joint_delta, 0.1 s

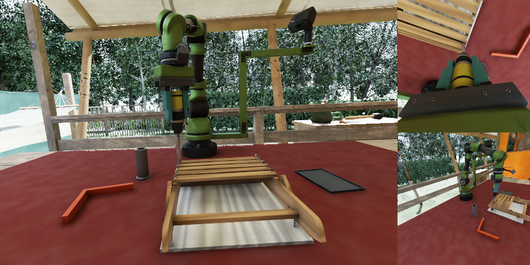R joints -19 11 -29 101 -20 84 112, 372 -41 214, -3 -1 -100, 55 -83 0, 34. Camera 864 39 243, -99 -4 -16, -4 100 -5

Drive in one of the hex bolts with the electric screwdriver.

R500500500506504491503490
